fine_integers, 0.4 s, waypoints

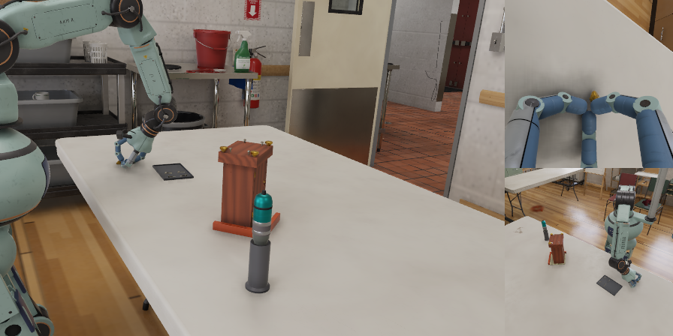R 390 331 7, -43 44 -79, 34 89 31, 6, tips 0 -11 132, 10 6 132, -9 6 132. Base. Camera -50 -1214 494, 50 81 -29, 86 -51 6
39026,33090,736,-3478,-25464,-5454,648,0,-1133,13235,978,566,13224,-949,573,13199,0,0,0

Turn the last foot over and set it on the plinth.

38955,33364,2136,-3528,-26489,-3910,659,0,-1156,13252,918,600,13242,-932,509,13313,5,18,0
